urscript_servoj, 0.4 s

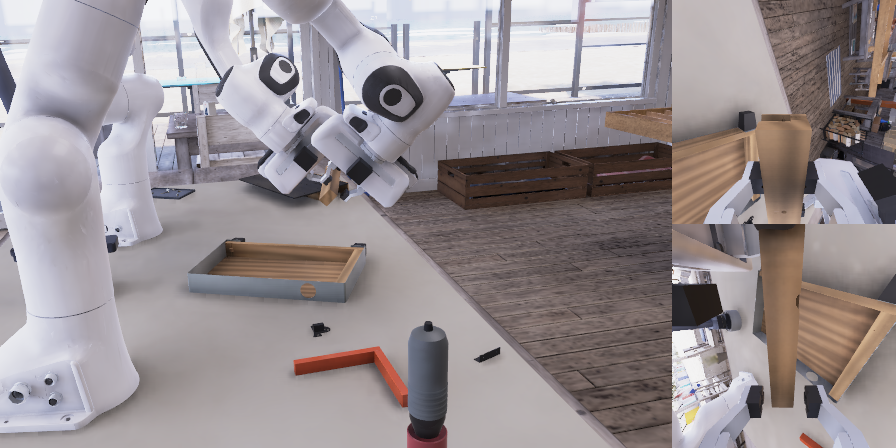R joints 12 25 12 108 26 81 -65, 496 -68 189, -65 27 -71, 72 -11 -69, 35. L joints 49 8 -16 136 -111 17 31, 507 47 191, 71 -11 -69, 65 -28 71, 30. Camera 260 -1189 486, 19 93 -31, 98 -21 -4
servoj([0.2161, 0.4371, 0.2051, 1.8863, 0.4562, 1.4197, -1.1360]) # right
rq_move(143) # right
servoj([0.8583, 0.1400, -0.2798, 2.3691, -1.9460, 0.2945, 0.5460]) # left
rq_move(158) # left

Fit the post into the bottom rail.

servoj([0.2159, 0.4364, 0.2054, 1.8880, 0.4564, 1.4187, -1.1364]) # right
rq_move(255) # right
rq_move(255) # left
